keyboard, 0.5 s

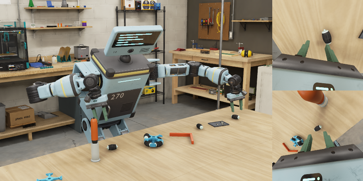R -186 525 1649, 22 97 -4, -97 22 11, 39. L 692 643 2219, 15 99 6, -96 16 -24, 53. Base. Camera 707, 0 22 98, 100 1 0

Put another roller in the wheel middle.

L> a11 f12 s19 k11 q27 j16
